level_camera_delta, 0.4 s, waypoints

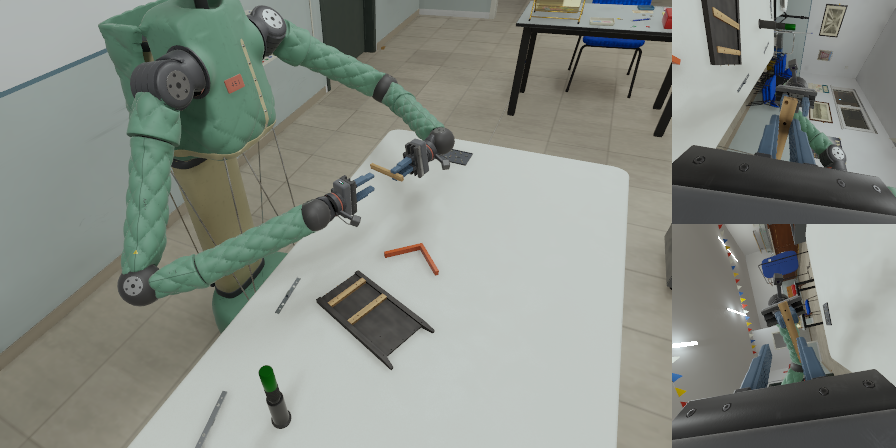R 42 748 1058, 76 0 65, 0 100 0, 36. L 126 760 1114, -76 12 -64, -17 -99 2, 15. Camera 1011, -5 65 76, 100 8 0

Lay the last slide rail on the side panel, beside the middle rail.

R511500512500500500500 L500486474502498519485
